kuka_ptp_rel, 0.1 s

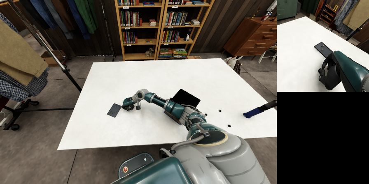R joints 24 37 -44 87 74 -53 -40, 486 -82 12, -8 12 -99, 47 88 6, 0, tips 17 36 106, 19 54 108, 7 44 69, -10 41 61, -22 39 56. Torso joints 760. Base. Head -22 52. Camera 123 -32 714, 57 -23 -79, -38 -93 0

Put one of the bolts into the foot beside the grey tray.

GRIP(1.2)
SET_thumb({thumb_x 0.0, thumb_y -1.5, thumb_z 0.0})
SET_index({index_x 0.1, index_y 1.5, index_z -0.2})
